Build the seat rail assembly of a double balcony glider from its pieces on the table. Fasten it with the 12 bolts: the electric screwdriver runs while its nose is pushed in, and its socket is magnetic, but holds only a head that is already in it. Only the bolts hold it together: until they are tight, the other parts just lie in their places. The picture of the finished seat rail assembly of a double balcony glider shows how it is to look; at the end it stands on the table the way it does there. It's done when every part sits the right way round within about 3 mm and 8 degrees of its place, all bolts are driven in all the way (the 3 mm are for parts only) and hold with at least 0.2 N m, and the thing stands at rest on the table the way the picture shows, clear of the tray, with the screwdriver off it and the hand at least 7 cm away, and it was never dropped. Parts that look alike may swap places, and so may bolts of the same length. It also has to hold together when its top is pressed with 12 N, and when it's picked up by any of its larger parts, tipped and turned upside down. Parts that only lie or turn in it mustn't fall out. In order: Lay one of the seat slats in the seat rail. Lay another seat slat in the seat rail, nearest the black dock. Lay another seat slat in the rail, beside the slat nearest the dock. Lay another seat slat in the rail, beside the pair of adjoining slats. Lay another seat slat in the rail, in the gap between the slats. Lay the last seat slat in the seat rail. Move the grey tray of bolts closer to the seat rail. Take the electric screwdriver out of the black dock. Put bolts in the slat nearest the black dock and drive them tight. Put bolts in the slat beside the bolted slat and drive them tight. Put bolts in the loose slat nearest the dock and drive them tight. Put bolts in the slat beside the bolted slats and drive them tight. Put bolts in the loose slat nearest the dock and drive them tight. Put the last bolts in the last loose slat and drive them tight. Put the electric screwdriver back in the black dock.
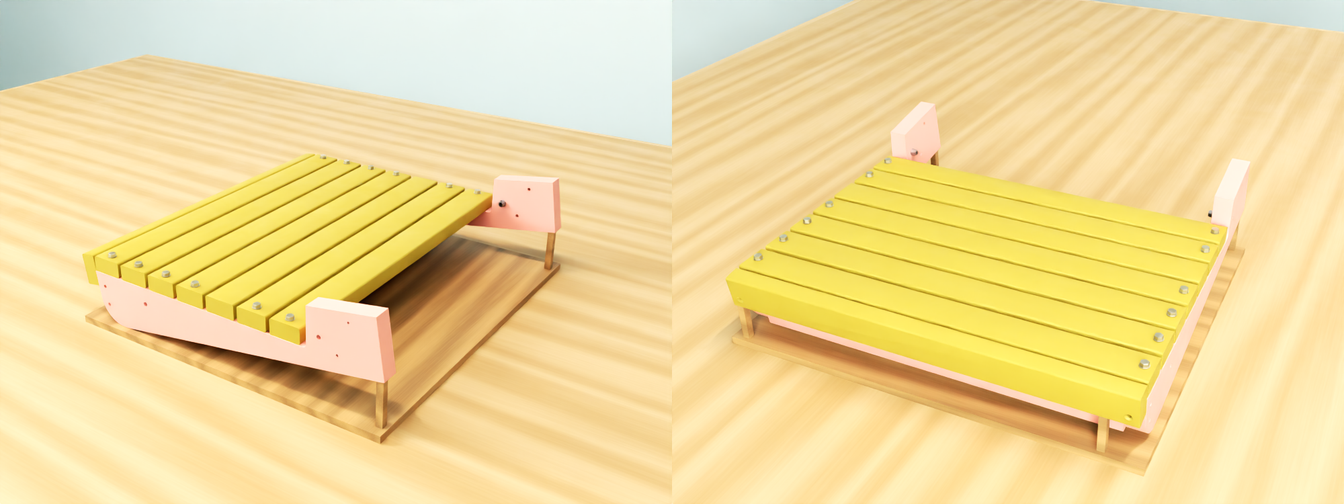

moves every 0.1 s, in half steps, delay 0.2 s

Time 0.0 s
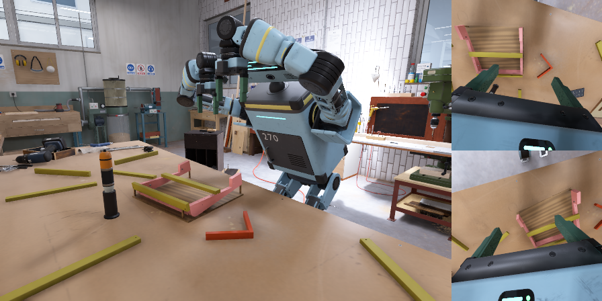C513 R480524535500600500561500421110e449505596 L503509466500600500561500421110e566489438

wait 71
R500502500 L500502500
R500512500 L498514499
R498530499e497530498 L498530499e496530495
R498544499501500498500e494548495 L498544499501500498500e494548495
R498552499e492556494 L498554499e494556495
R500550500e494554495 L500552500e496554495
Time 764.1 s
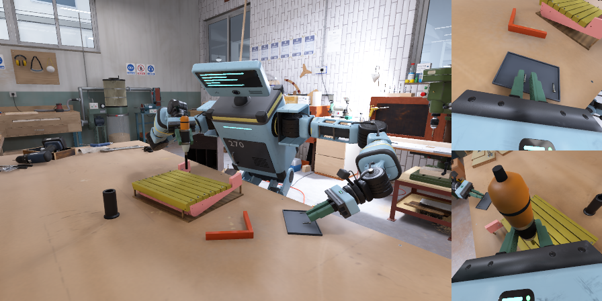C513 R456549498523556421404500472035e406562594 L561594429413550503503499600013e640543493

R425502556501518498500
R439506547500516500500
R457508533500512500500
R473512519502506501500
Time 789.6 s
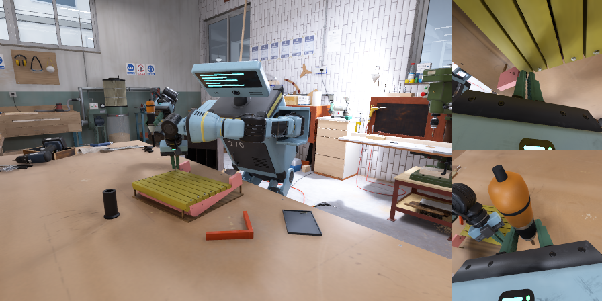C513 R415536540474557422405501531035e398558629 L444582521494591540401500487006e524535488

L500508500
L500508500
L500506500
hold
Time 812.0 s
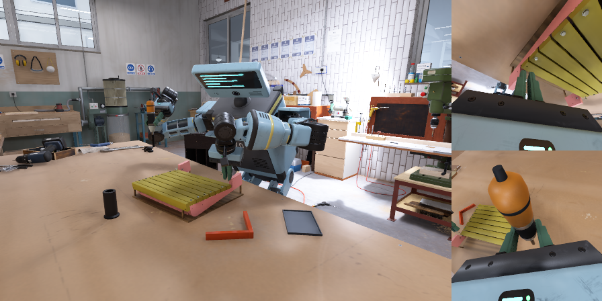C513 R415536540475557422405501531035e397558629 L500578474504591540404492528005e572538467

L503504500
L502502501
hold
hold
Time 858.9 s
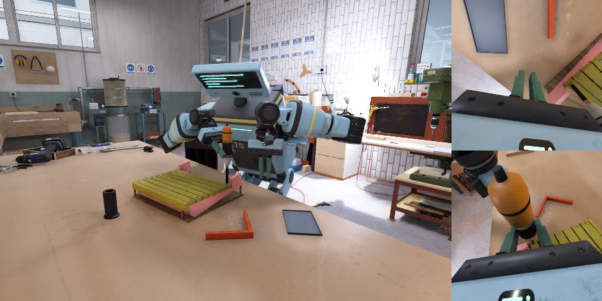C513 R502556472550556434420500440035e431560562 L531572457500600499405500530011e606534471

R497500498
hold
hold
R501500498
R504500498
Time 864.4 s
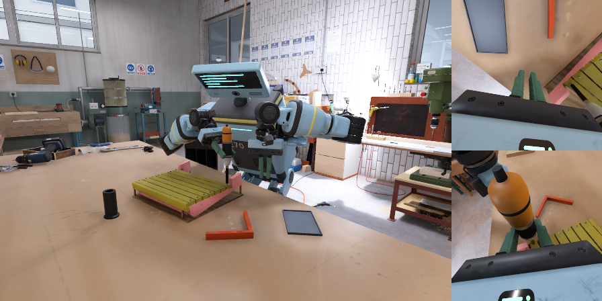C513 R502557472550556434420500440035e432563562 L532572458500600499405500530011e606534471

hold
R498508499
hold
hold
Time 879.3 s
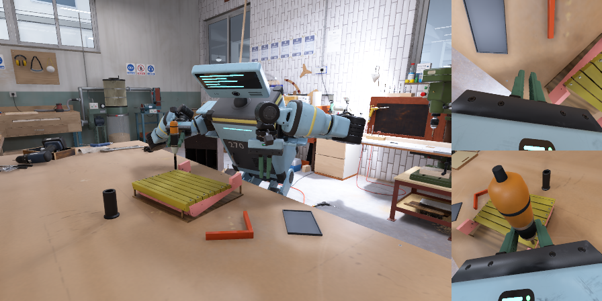C513 R444557519489556418401499512035e402567609 L531572457500600499405500530011e606534471

hold
R500496503
hold
R499500502
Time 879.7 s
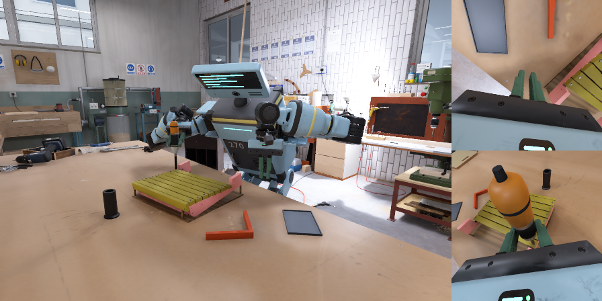C513 R444557519490557418401500512035e402567608 L531572457500600499405500530011e606534471

R499502502
R499502502
hold
R500502500
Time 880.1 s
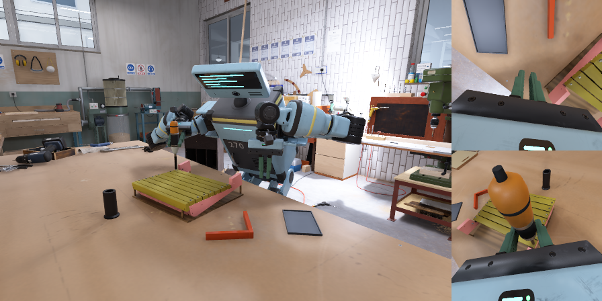C513 R444557520490556418401500512035e402567609 L531572457500600499405500530011e606534471

hold
hold
hold
hold
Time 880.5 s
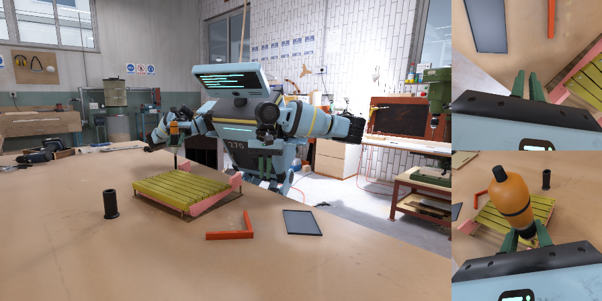C513 R444557520490556418401500512035e402568609 L532572457500600499405500530011e606534471

hold
hold
hold
hold
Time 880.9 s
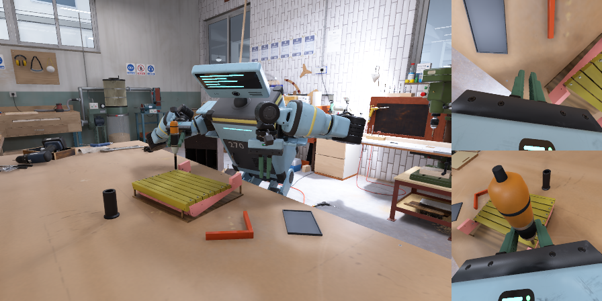C513 R444557520490556418401500512035e402568609 L532572457500600499405500530011e606534471

hold
hold
hold
R500504500
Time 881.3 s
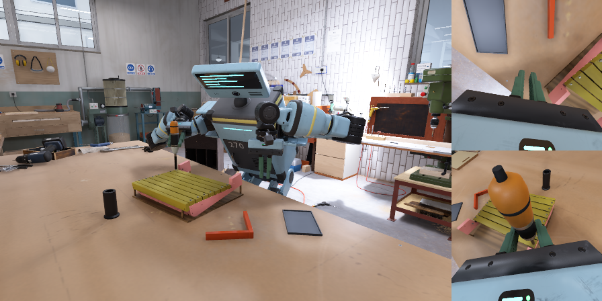C513 R444557520490556418401500512035e402568609 L532572457500600499405500530011e606534471

R500506500
hold
R500506500
hold
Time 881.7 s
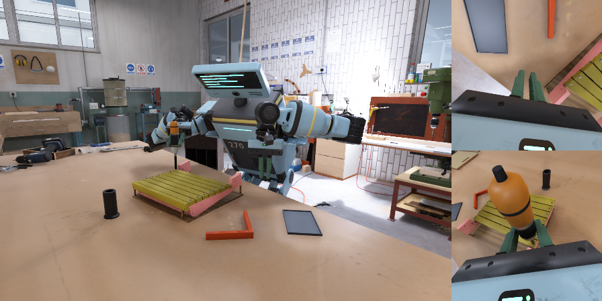C513 R444557520489556418401499512035e402568609 L532572458500600499405500530011e606534471

hold
R498506499
R500506500
hold
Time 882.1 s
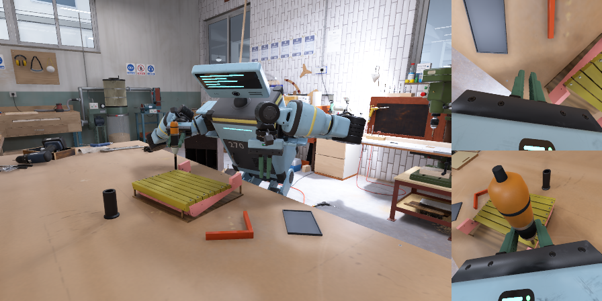C513 R444557520489556418401499512035e402568610 L532572457500600499405500530011e606534471

R500506500
R498506499501500498500
hold
R500506500
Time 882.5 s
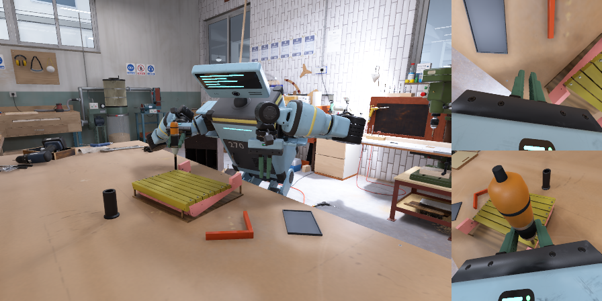C513 R444558520489556418401499512035e402568610 L532572457500600499405500530011e606534471

hold
hold
R500506500
hold
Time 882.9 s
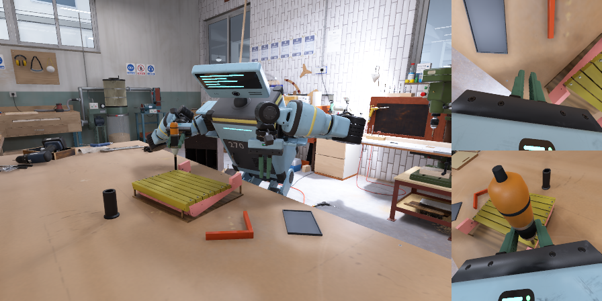C513 R444558520490555417401500512035e402569610 L532572458500600499405500530011e606534471

R501508498
hold
hold
hold
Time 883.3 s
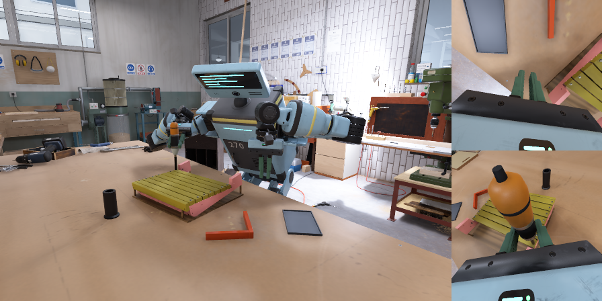C513 R444558520489556418401500512035e402569610 L532572458500600499405500530011e606534471

hold
R500506500
hold
hold
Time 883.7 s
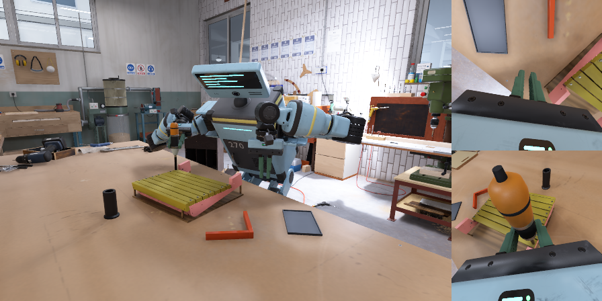C513 R444558520489556418401500512035e402569610 L532572458500600499405500530011e606534471

hold
hold
hold
Re535564471
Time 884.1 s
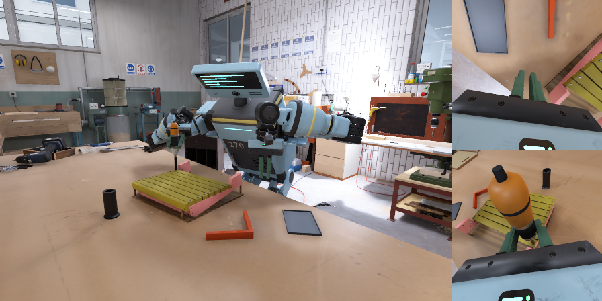C513 R444559520489555417401500512035e402569611 L532572458500600499405500530011e606534471

hold
hold
R498506499
hold
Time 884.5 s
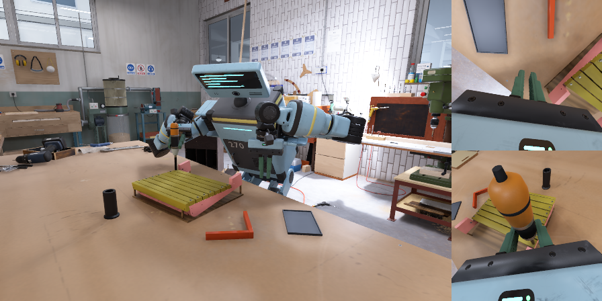C513 R444559520490556418401499512035e406577607 L532572457500600499405500530011e606534471

hold
hold
hold
hold
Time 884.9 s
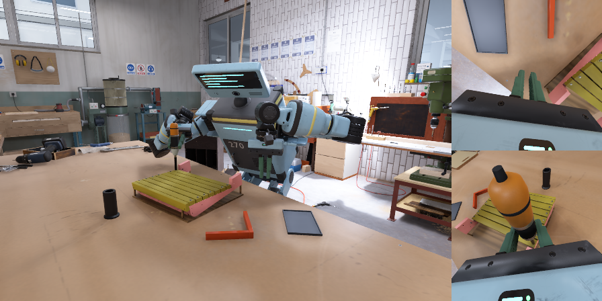C513 R444559520490556418401500512035e406577607 L532572458500600499405500530011e606534471

R500508500
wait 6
Re510516493
hold
R500500500
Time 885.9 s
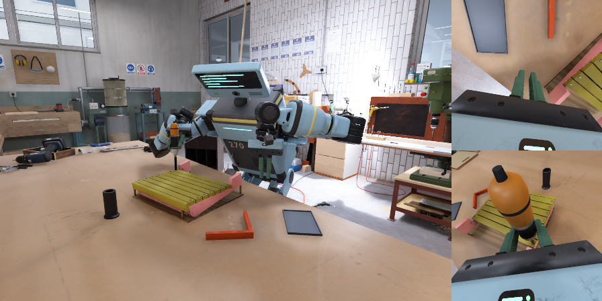C513 R444559520490555417401500512035e407578607 L532572458500600499405500530011e606534471

R499482502
R499472502
R499466502
R502474501
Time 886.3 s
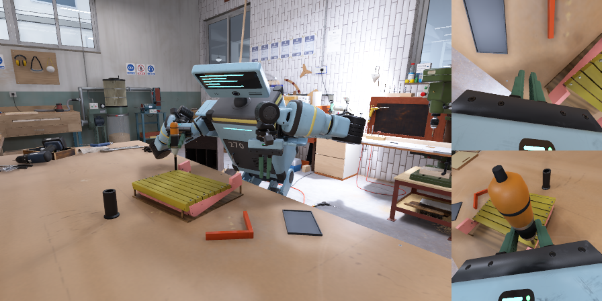C513 R444557520490556418401500512035e407577604 L531572457500600499405500530011e606534471

R501486498
hold
hold
hold
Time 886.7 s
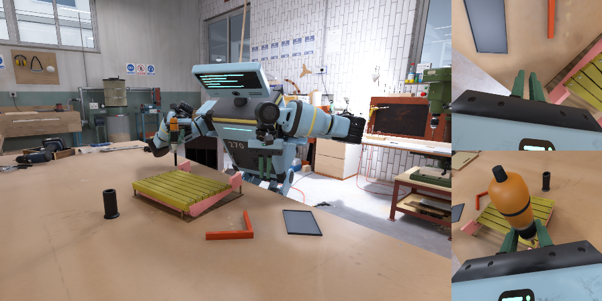C513 R444553520490556418401500512035e407574602 L531572457500600499405500530011e606534471

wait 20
R496486499
R490470497
R469460491500496500500
R442456481500492500500
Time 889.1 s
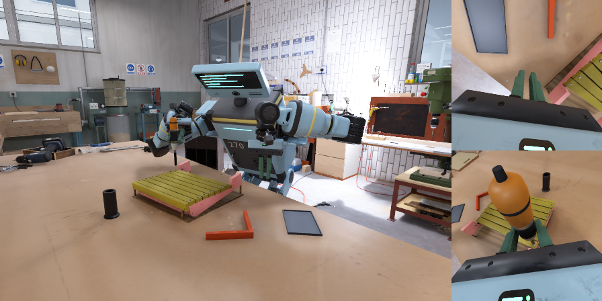C513 R443551520490556418401500512035e406573601 L531572457500600499405500530011e606534471

R418462472500488500500
R405472470497486500500
R399484471497486500500
R399490471500486500500
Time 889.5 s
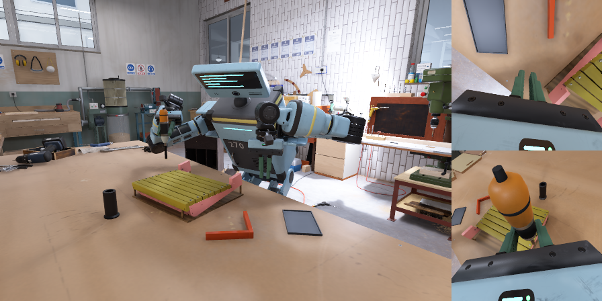C513 R429543515496557418400500505035e403568605 L531572457500600499405500530011e606534471

R402492470500488500500
R402496470497488500500
R399500471497486500500
R398502469499486502500
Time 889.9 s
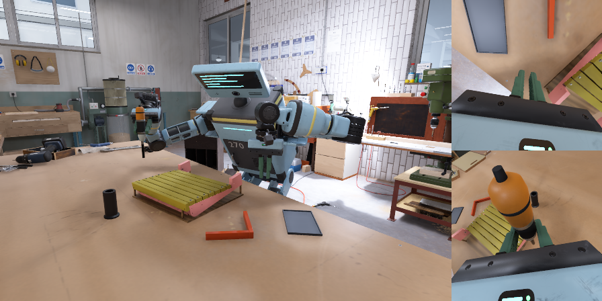C513 R408541508504557418400500495035e402566606 L531572457500600499405500530011e606534471

R399504471500486500500
R403508471500488500500
R411510475499488502500
R424508477499490502500
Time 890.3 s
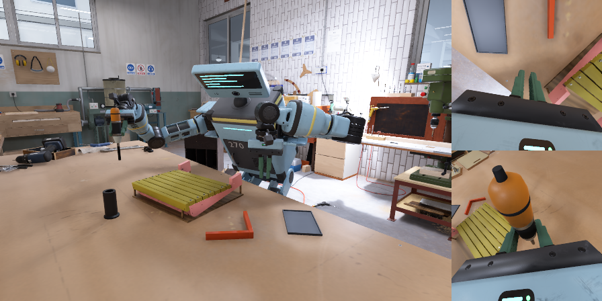C513 R385542501514556418401501484035e402559600 L531572457500600499405500530011e606534471

R433504479502490501500
R446502479502492501500
R461502482
R482502491499498502500
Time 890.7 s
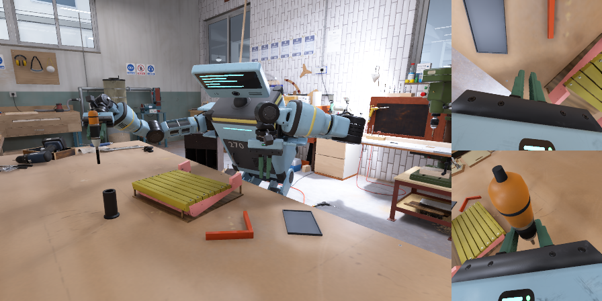C513 R369544496521556420403501475035e405546590 L531572457500600499405500530011e606534471

hold
hold
hold
hold
